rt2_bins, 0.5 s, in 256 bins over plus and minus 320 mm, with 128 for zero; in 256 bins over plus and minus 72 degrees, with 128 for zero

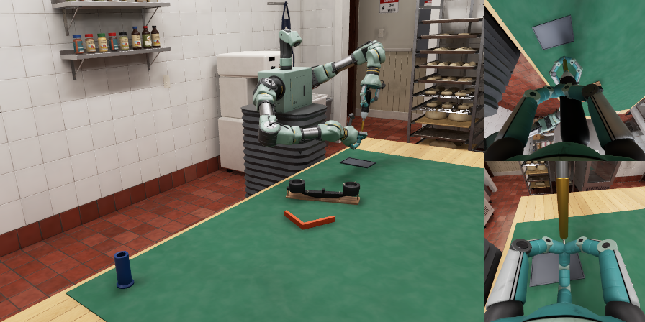R 487 -60 133, 16 93 -34, 82 -32 -48, 0, tips 0 -8 132, 7 4 132, -6 4 132. L 488 -6 282, 0 -33 -95, 97 22 -8, 31, tips 0 -10 136, -7 -18 142, -41 3 143. Base. Camera 1328 -1942 671, -62 73 -30, 77 63 -5

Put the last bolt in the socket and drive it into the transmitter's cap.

0 128 128 128 128 128 128 255 128 128 128 128 128 128 128 128 128 126 128 129 130 135 156 226 128 128 128 128 128 128 128 128 128 128 128 128
